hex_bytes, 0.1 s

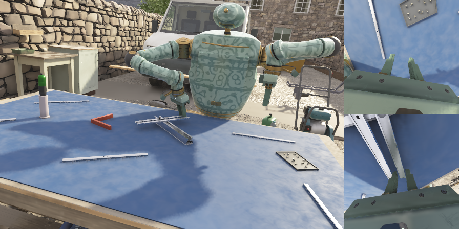R 93 412 1285, 29 94 18, -55 0 84, 22. L 421 246 1034, 0 100 0, -44 0 -90, 38. Base. Camera 457, 3 31 95, 100 -9 0

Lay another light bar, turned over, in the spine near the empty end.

7DE80378E800800800CD28608628497B5831884A85800800800
